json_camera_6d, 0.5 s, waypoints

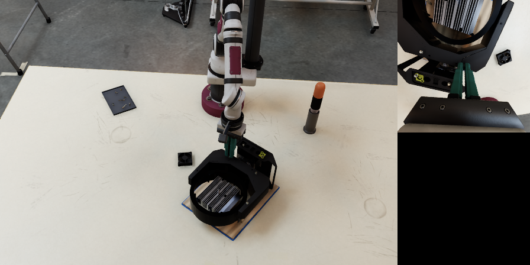R 100 66 1485, 0 68 73, -89 -33 31, 5. Camera 1267, 0 -68 -73
{"arm": {"position": [0.100, 0.066, 1.485], "rotation": [-0.454, 0.653, -0.606, -0.891, -0.331, 0.311], "gripper": 0.005}}

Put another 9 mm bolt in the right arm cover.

{"arm": {"position": [0.100, 0.069, 1.486], "rotation": [-0.438, 0.659, -0.612, -0.899, -0.319, 0.300], "gripper": 0.000}}
